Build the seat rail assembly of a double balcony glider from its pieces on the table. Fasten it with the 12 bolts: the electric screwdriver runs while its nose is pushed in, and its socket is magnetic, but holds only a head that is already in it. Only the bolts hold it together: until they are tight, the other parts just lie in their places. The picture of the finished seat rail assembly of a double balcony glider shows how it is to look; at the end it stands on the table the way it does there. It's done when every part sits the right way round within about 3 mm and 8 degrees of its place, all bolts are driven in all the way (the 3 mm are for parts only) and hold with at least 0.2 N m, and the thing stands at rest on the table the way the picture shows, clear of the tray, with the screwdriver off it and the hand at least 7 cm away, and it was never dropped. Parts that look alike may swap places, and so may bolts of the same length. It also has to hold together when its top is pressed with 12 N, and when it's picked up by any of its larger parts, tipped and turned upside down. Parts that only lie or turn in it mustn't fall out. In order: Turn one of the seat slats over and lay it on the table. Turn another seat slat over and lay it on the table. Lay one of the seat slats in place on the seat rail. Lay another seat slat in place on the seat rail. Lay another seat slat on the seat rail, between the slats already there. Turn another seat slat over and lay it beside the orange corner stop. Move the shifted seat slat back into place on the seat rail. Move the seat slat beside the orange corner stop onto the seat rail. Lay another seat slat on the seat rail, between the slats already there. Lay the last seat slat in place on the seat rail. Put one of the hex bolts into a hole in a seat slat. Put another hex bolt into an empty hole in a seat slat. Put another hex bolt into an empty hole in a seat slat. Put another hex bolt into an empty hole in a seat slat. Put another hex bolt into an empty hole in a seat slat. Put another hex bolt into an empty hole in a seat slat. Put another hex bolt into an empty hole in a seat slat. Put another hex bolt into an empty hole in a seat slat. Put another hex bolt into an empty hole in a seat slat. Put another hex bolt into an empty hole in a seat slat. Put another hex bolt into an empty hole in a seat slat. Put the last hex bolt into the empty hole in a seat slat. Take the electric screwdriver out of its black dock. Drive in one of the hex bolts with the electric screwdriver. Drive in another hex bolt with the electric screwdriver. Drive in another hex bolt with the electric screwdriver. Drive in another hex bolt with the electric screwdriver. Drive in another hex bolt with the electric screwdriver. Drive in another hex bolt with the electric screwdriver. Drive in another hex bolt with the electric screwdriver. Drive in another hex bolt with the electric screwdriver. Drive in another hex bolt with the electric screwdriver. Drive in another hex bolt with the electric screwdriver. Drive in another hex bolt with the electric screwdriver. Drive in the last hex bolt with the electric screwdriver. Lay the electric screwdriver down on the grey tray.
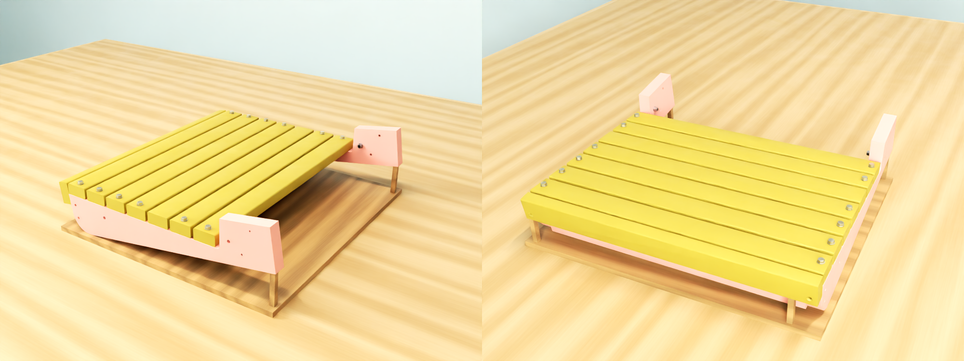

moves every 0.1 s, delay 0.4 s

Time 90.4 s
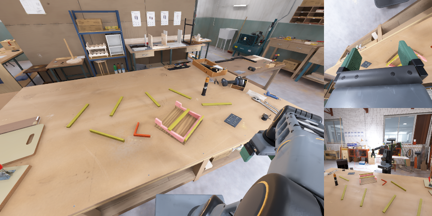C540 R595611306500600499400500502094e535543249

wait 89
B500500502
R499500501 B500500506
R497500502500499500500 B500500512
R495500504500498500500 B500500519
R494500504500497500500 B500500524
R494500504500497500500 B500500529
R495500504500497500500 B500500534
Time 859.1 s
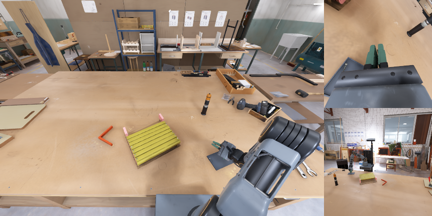C540 R585669361444536575543435563006e591572302

R474496514513476486500
R474495515513476486500
R474494515513476486500
R475494515513477487500
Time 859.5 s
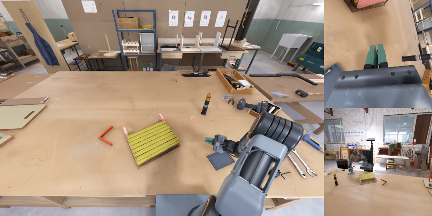C540 R575667366429538560507420559006e586572306

R475495515513477488500
R474496515513475488500
R473496515514475488500
R474496516515475488500
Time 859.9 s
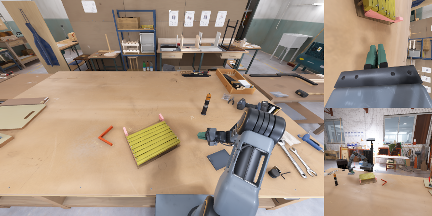C540 R563664373419545537467412535006e578572312

R475496516515475488500
R474497516514475489500
R473497517514475489500
R474497517514475490500
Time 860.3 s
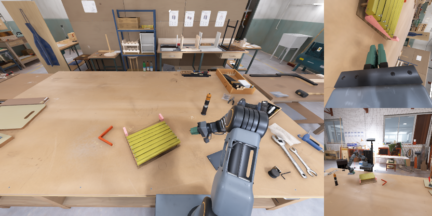C540 R551663380418555517444417499006e570574318

R476497517514474490500
R476497517514475490500
R476497516514476490500
R476498516513475491500
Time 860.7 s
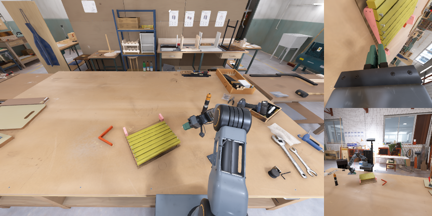C540 R540661388425566499440431459006e561576322

R476498517513475491500
R476500518513475491500
R476500519514475491500
R474501520513476491500
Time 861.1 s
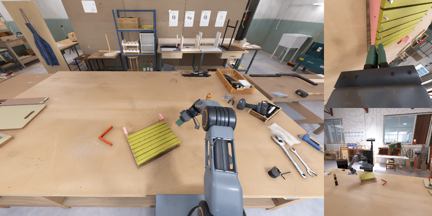C540 R531660394437577489451449429006e555579326

R472502520512477492500
R474506518509482494500
R479511516506489496500
R487511510503495498500
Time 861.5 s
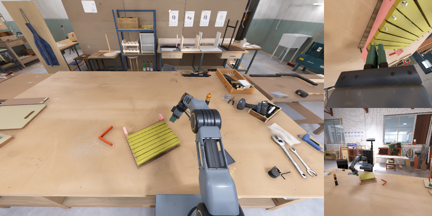C540 R519660404456588484481473406006e543588331

R495509504
hold
R500502500
hold
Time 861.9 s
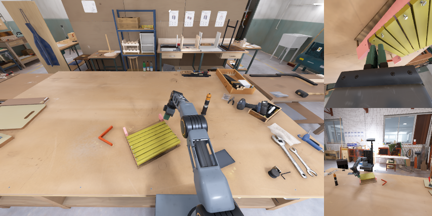C540 R510663410466593484498483402006e537598334

hold
hold
hold
hold
hold
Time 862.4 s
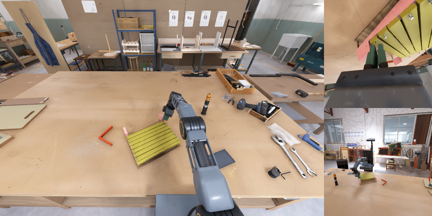C540 R510665410466593485498483401006e537602335

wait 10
R501500500
R502502500
R503504499
R503506499500499500500
R503505500
R503505500
R503505500
R502505499
